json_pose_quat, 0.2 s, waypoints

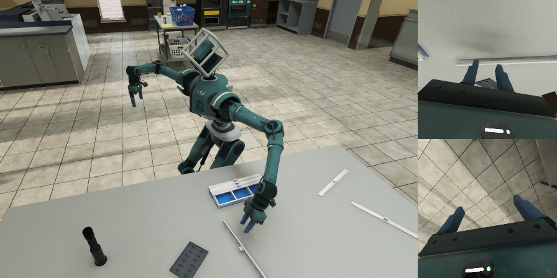R 390 -336 262, 1 0 -100, 64 77 0, 110. L 279 716 69, 41 -7 -91, 32 94 7, 38. Base. Camera 760 1209 999, -42 -70 -57, -86 52 0
{"right": {"position": [0.390, -0.336, 0.262], "rotation": [0.003, 0.343, 0.940, 0.000], "gripper": 0.110}, "left": {"position": [0.279, 0.716, 0.069], "rotation": [0.211, 0.167, 0.963, -0.001], "gripper": 0.038}, "base": [0.000, 0.000, 0.000]}

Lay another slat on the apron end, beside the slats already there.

{"right": {"position": [0.390, -0.336, 0.261], "rotation": [0.003, 0.343, 0.939, -0.001]}, "left": {"position": [0.301, 0.752, 0.068], "rotation": [0.243, 0.064, 0.968, -0.003]}}
